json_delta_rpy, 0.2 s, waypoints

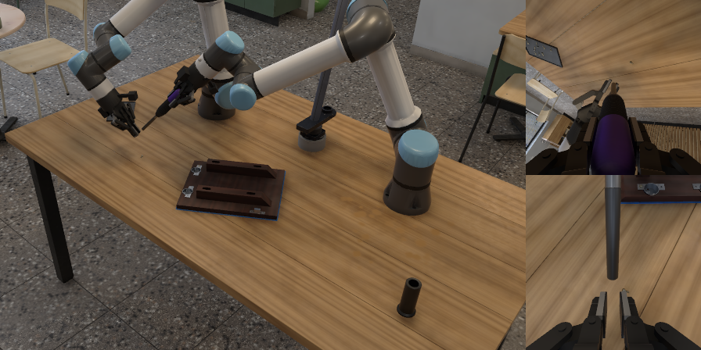R 470 -418 859, -29 49 -83, 85 52 1, 13. L 390 -287 996, 34 -57 -74, 54 77 -34, 32. Camera 1465 943 1866, -64 -50 -59, -64 77 4

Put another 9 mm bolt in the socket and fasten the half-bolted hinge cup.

{"right": {"position": {"x": 1.7, "y": 5.0, "z": -5.5}, "rotation": {"roll": -1.8, "pitch": -3.7, "yaw": 8.0}, "grip": 0.19}, "left": {"position": {"x": -6.8, "y": 11.7, "z": 10.3}, "rotation": {"roll": -2.8, "pitch": 4.6, "yaw": 5.9}, "grip": 0.25}}
